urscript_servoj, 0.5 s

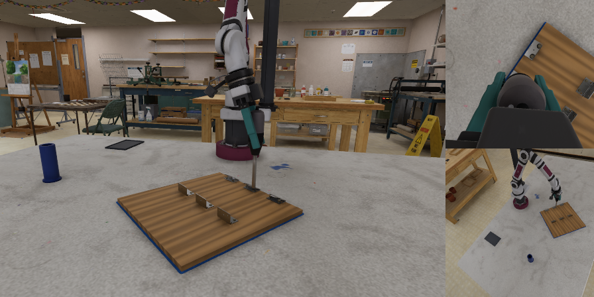R joints -4 21 116 16 48 -110, 363 104 143, 6 32 -94, 98 -17 1, 38. Camera 1015 151 295, -95 -20 -26, -21 98 2
servoj([-0.0744, 0.3723, 2.0262, 0.2827, 0.8325, -1.9190])
rq_move(134)

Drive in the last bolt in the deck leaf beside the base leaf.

servoj([-0.0197, 0.3200, 2.0491, 0.2379, 0.8893, -1.9546])
rq_move(166)
